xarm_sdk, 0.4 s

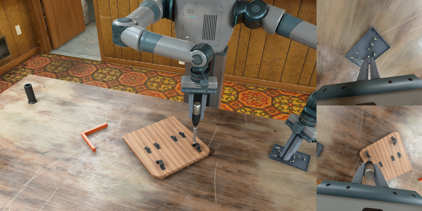R 589 96 186, -1 -1 -100, 25 -97 0, 32. L 533 466 23, 19 -24 -95, 76 65 0, 7. Base. Camera 1486 259 857, -77 -28 -57, -33 94 -1
right.set_servo_cartesian([589.3, 96.0, 185.6, 179.8, 0.7, 14.2])
right.set_gripper_position(212)
left.set_servo_cartesian([532.5, 466.1, 23.2, -179.7, 17.8, 130.3])
left.set_gripper_position(49)
base.move(0.0, 0.0, 0.0)

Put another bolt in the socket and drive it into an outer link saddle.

right.set_servo_cartesian([589.5, 96.7, 176.5, 179.8, 0.6, 14.2])
right.set_gripper_position(146)
left.set_servo_cartesian([532.5, 466.6, 17.7, -179.9, 17.7, 130.3])
left.set_gripper_position(58)
